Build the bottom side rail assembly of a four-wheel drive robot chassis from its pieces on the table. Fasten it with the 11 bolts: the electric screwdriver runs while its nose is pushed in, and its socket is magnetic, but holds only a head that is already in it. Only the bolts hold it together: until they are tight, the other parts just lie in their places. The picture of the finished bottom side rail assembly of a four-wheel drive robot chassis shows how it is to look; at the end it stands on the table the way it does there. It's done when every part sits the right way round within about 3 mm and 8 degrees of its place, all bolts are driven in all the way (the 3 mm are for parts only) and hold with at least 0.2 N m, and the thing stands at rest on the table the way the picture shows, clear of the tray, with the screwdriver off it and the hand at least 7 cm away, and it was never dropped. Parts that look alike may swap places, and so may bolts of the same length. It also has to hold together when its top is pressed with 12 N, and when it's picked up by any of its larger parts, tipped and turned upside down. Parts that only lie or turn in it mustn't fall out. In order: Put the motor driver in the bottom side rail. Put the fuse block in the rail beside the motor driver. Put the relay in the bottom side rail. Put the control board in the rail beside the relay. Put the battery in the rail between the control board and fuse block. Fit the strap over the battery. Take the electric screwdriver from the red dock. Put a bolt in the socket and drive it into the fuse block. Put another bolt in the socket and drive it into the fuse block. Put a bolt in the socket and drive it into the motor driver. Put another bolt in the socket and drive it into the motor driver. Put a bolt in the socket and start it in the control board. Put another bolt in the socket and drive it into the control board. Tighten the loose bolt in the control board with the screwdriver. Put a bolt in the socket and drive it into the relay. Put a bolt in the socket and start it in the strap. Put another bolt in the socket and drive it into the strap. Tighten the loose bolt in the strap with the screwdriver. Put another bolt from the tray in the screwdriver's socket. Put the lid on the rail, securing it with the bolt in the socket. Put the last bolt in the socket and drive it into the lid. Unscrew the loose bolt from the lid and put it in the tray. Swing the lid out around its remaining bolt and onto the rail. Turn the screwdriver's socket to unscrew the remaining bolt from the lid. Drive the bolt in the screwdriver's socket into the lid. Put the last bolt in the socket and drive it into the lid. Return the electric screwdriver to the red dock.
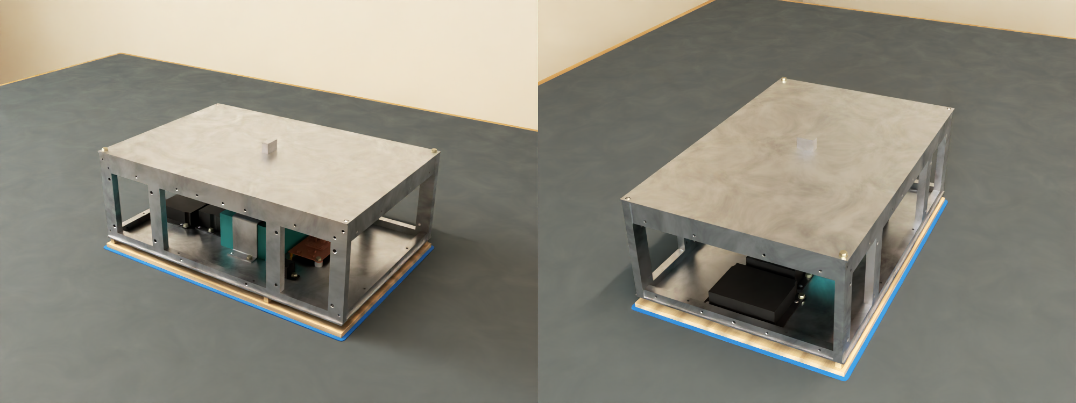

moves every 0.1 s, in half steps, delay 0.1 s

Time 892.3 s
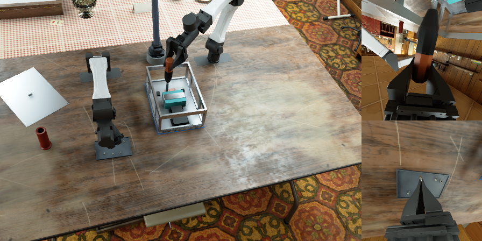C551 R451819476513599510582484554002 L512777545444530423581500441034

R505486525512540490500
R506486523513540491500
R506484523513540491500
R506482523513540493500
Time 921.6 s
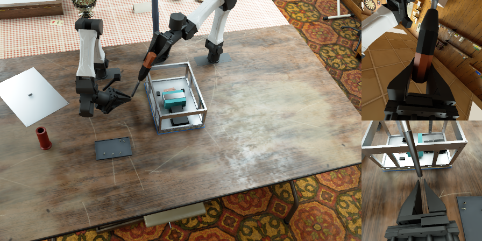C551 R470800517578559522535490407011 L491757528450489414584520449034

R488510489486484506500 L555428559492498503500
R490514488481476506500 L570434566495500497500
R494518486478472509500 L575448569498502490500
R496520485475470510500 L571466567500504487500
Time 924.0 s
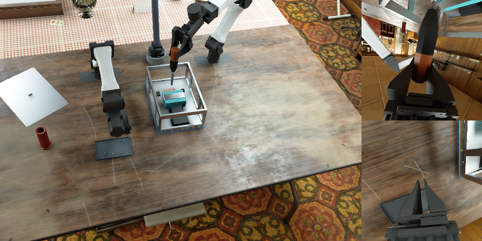C551 R466816494520596519595476521012 L517773558444530423581500442034

R502512461483464512500
R504514457481464511500
R504516453480464512500
R505518451482466513500
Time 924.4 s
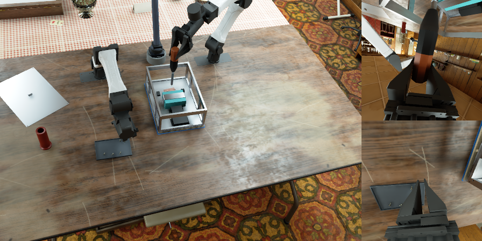C551 R467818487510599511588486545012 L517773558444530423581500442034

R502516452483470512500
R501512458487476509500
R502510470489482508500
R501508480493490505500
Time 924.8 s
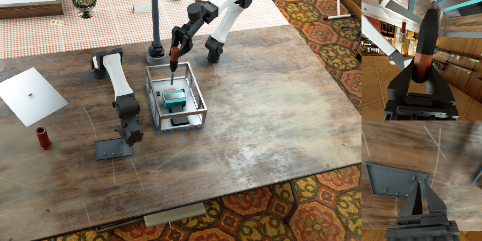C551 R468821479501600502578498562012 L517773558444530423581500442034

R501504489
R502502496497498501500
hold
hold
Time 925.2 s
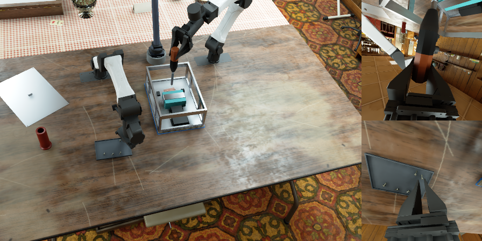C551 R468822477498600498576502565012 L517773558444530423581500442034

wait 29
R498504499500502500500 L489466490
R496508500499506502500 L490468488
R497512501499510502500 L488470487
R499516502499512502500 L488470487
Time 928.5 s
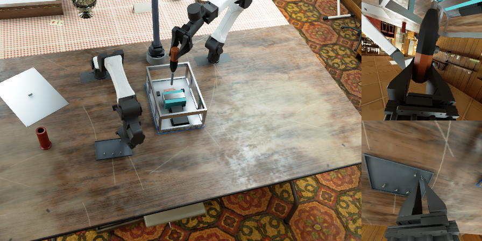C551 R468823477498600498576503565012 L517774558444530423581500441034

L490470488
R499506502 L490472488
R497502501500502500500 L488472487
L488472487
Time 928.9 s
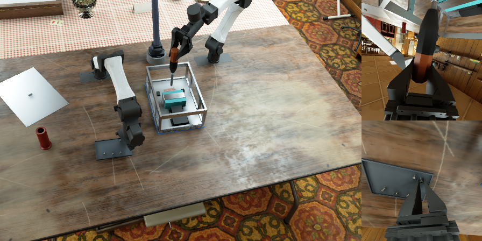C551 R468825477497600498579503561012 L517774558444530423581500441034

L490472488
R501500498 L489474490
L489472490
hold
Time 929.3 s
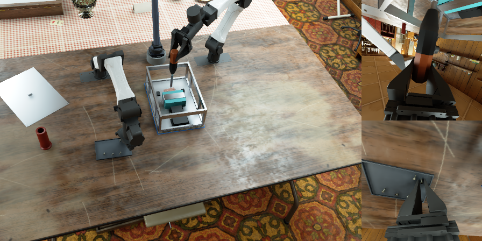C551 R468825477497600499580503560012 L517776558444530423581500441034

hold
hold
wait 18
L491466487
L492466485
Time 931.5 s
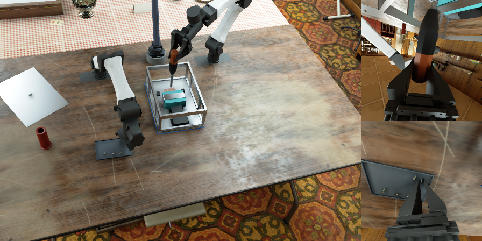C551 R468825477497600498580503560012 L517777557444530423581500441034

L494464486
L494464486
L492464485
L490462484
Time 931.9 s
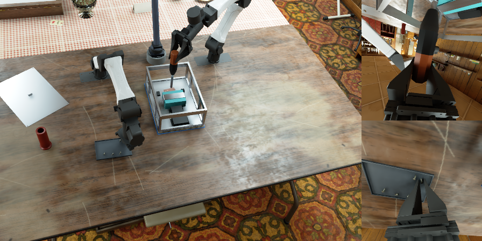C551 R468825477497600498580503560012 L517777557444530423581500441034

hold
hold
hold
hold
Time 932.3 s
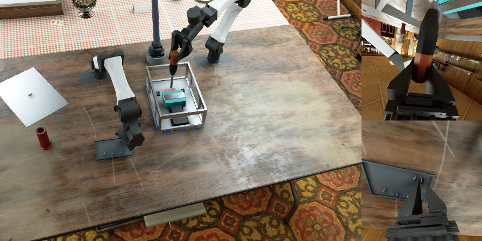C551 R468825477497600498580503560012 L517777556444530423581500441034

hold
hold
hold
hold
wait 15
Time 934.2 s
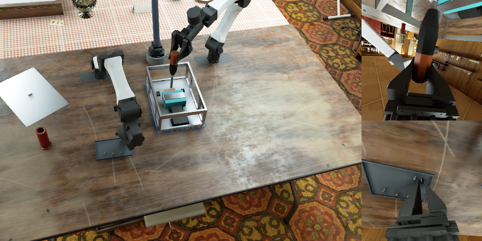C551 R468825477497600498580503560012 L517777556444530423581500441034

hold
hold
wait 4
L491462487
L492462485
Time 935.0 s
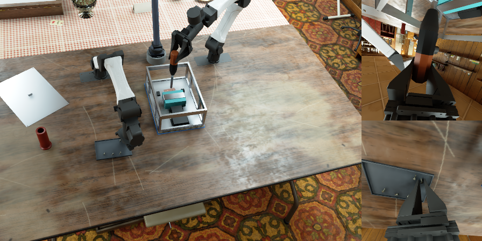C551 R468825477497600498580503560012 L517777556444530423581500441034

hold
hold
hold
hold
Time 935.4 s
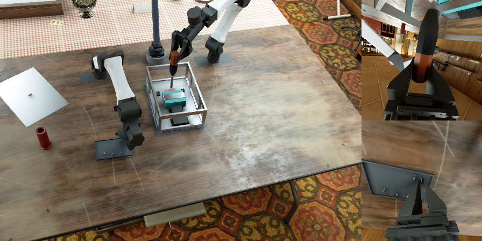C551 R468825477497600498580503560012 L517777556444530423581501441034

hold
hold
hold
hold
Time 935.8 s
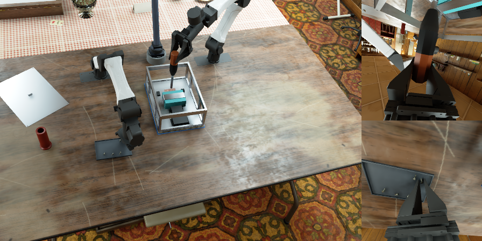C551 R468825477497600498580503560012 L517777556444530423581501441034

hold
hold
hold
hold
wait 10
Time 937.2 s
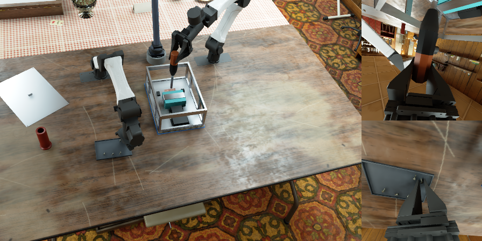C551 R468825477497600498580503560012 L517777556444530423581501441034

hold
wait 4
L491462491
L490462493
L490462493
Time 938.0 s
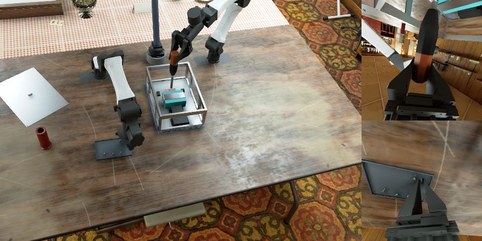C551 R468825477497600498580503560012 L517777556444530423581501441034

L489464495
L489466495
hold
hold
